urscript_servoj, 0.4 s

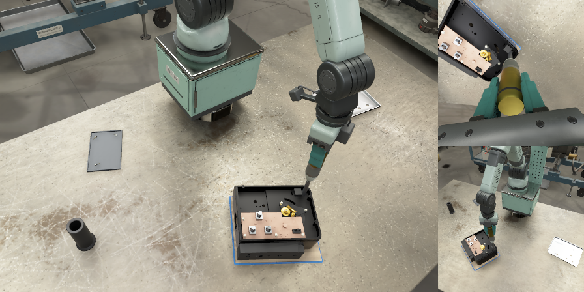R joints -6 28 -7 112 12 35 -30, 465 -13 239, 11 6 -99, -35 94 2, 33. Camera 662 -489 829, -46 40 -80, 57 82 8
servoj([-0.1017, 0.4932, -0.1211, 1.9544, 0.2153, 0.6039, -0.5310])
rq_move(165)

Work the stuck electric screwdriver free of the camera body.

servoj([-0.0935, 0.4905, -0.1160, 1.9568, 0.2200, 0.6031, -0.5396])
rq_move(255)
